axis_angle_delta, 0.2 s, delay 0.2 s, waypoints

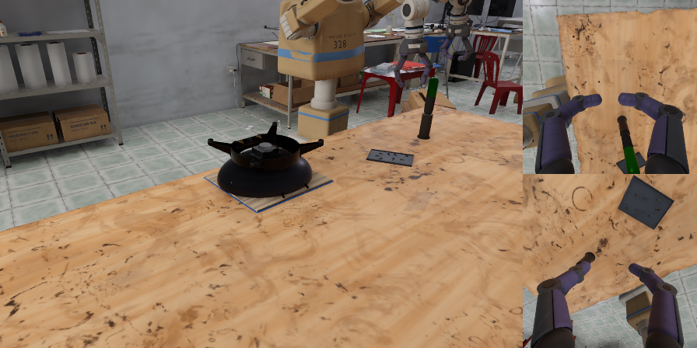R 482 -181 238, 9 7 -99, -71 -69 -12, 58, tips 0 -37 146, 0 37 147. L 497 177 267, 4 21 -98, 98 -18 1, 21, tips 0 19 130, 0 -19 130. Base. Camera 1034 -1541 542, -62 66 -43, 73 68 0

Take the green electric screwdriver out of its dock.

right position: 2.5 5.4 -4.4; rotation: 0.38 0.34 -0.86 36.4; thumb: 0.0 0.0 0.0; index: 0.0 0.0 0.0
left position: 0.0 0.0 0.0; rotation: 0.84 0.48 0.23 0.1; gripper: 2.1; thumb: 0.0 0.0 0.0; index: 0.0 0.1 0.0
base: 0.0 0.1 0.0
